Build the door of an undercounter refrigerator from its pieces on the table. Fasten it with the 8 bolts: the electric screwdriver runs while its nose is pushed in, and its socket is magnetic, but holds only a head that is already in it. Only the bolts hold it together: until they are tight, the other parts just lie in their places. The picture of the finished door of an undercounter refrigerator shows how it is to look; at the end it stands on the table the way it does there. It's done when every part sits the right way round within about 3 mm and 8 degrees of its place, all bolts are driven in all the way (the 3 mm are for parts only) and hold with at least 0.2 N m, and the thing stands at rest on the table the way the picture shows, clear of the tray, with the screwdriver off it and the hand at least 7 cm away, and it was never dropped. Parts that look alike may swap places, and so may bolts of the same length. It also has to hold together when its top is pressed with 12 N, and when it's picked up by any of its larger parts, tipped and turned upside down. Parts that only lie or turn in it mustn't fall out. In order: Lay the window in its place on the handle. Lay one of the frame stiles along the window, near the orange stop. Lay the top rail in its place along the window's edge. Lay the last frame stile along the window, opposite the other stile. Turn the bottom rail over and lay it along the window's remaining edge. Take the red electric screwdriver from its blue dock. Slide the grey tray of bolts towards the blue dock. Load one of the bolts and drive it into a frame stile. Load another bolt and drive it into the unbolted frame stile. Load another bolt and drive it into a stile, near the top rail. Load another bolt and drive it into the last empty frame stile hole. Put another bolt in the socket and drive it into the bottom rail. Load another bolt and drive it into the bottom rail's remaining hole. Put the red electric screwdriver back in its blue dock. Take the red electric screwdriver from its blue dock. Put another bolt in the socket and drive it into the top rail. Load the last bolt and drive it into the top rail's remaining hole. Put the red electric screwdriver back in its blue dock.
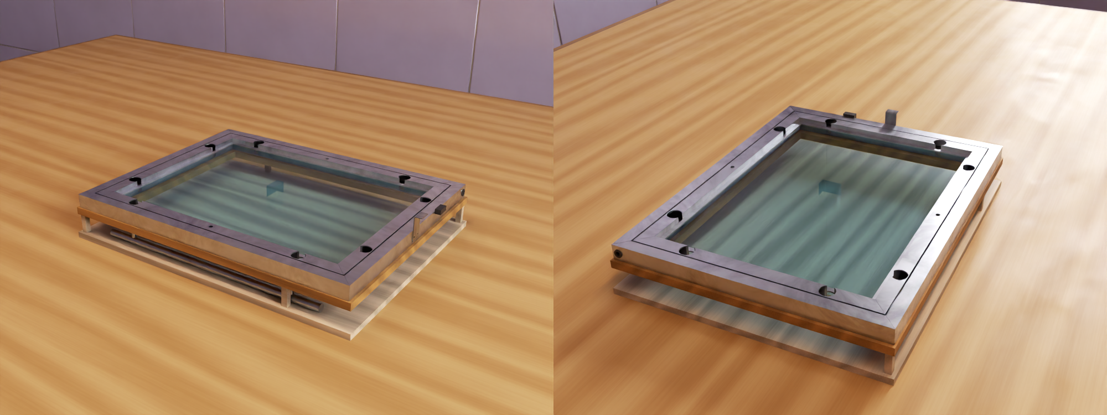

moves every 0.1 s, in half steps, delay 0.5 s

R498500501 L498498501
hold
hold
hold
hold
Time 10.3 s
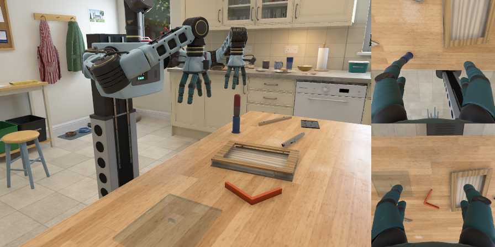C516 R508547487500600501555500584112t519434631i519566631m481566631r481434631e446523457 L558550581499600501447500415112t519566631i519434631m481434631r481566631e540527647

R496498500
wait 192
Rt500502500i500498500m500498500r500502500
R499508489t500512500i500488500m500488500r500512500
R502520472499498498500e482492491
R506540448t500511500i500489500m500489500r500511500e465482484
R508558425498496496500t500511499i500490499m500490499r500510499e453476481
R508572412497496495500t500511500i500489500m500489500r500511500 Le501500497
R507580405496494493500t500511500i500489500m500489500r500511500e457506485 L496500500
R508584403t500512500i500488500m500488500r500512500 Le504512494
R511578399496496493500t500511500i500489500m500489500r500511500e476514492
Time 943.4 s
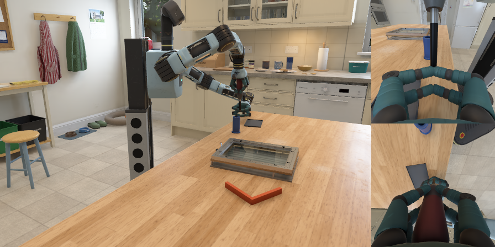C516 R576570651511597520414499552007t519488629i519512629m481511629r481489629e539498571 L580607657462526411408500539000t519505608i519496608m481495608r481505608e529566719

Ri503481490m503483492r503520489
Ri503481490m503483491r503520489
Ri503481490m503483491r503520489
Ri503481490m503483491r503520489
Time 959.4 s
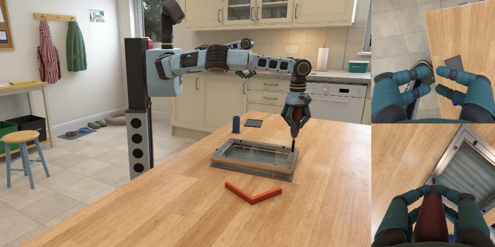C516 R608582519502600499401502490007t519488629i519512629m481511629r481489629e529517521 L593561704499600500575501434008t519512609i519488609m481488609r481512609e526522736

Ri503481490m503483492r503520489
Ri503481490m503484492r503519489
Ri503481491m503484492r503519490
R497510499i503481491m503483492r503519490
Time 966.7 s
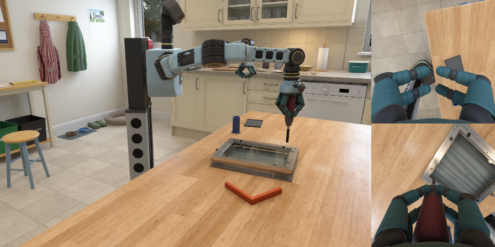C516 R603572529503600498401503486007t519488629i519512629m481511629r481489629e525512518 L593561704499600500575501434008t519512609i519488609m481488609r481512609e526522736

R445482620503486501500i503481490m503483492r503519490
R446482622501486502500i503481490m503483492r503519490e521474534
R447484624501486502500i503481490m503483492r503519490
R448486626500486500500i503481490m503483492r503519490
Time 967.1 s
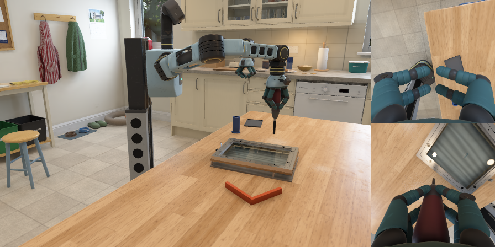C516 R595569550503600498402502478007t519488629i519512629m481511629r481489629e523508518 L593561704499600500575501434008t519512609i519488609m481488609r481512609e526523736

R449486627502486499500i503481490m503483492r503519490
R448486626503486501500i503481490m503483492r503519490
R446486622503486501500i503481490m503483492r503519490e531476567
R447486619503486501500i503481490m503483492r503519490
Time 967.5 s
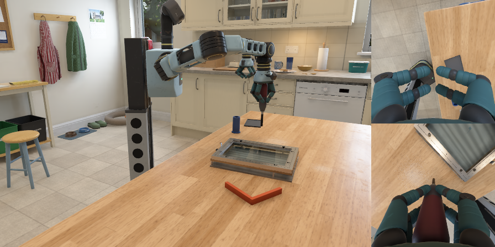C516 R586566570503600499405503470007t519488629i519512629m481511629r481489629e525504522 L593561704499600500575501434008t519512609i519488609m481488609r481512609e526522736

R449484614502488499500i503481490m503483492r503519490
R456484602502490499500i503481490m503483492r503519490
R464486582501492502500i503481490m503483492r503519490
R475490554501494502500i503481490m503483492r503519490
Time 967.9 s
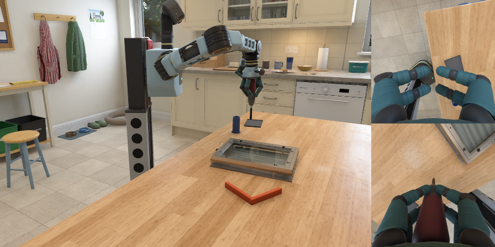C516 R578564592504600498407503463007t519488629i519512629m481511629r481489629e530500530 L593561704499600500575501434008t519512609i519488609m481488609r481512609e526522736

R485492532503496501500i503481490m503483492r503519490 L496498497
Ri503481490m503483492r503519490
R495496504i503481490m503483492r503519490
Ri503481490m503483492r503519490
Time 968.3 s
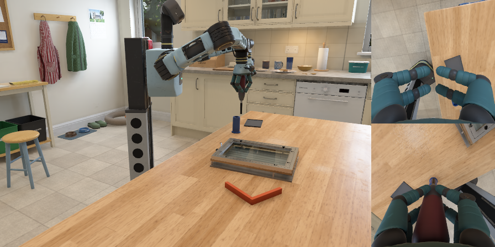C516 R570562611504600499410503456007t519488629i519512629m481511629r481489629e534496542 L593561704499600500575501434008t519512609i519488609m481488609r481512609e526522736

Ri503481490m503483492r503519490
Ri503481490m503483492r503519490
Ri503481490m503483492r503519490
Ri503481490m503483492r503519490
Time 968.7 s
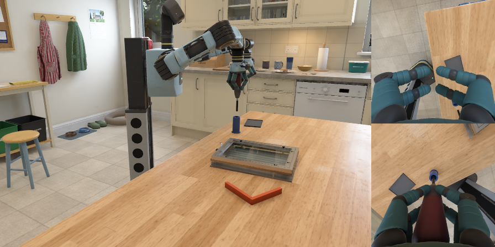C516 R567561619503600499411502454007t519488629i519512629m481511629r481489629e536495548 L593561704499600500575500434008t519512609i519488609m481488609r481512609e526522736

Ri503481490m503483492r503519490
Ri503481490m503483492r503519490
Ri503481490m503483492r503519490
Ri503481490m503483492r503519490
Ri503481490m503483492r503519490
Ri503481490m503483492r503519490
Ri503481490m503483492r503519490
Ri503481490m503483492r503519490
Ri503481490m503483492r503519490
Ri503481490m503483492r503519490
Ri503481490m503483492r503519490
Ri503481490m503483492r503519490
Ri503481490m503483492r503519490
Ri503481490m503483492r503519490
Ri503481490m503483492r503519490
Ri503481490m503483492r503519490
Ri503481490m503483492r503519490
Rt498510496i503481490m503483492r503519490
Ri503481490m503483492r503519490
Ri503481490m503483492r503519490
Ri503481490m503483492r503519490
Ri503481490m503483492r503519490
Ri503481490m503483492r503519490
Ri503481490m503483492r503519490
R496510497i503481490m503483492r503519490
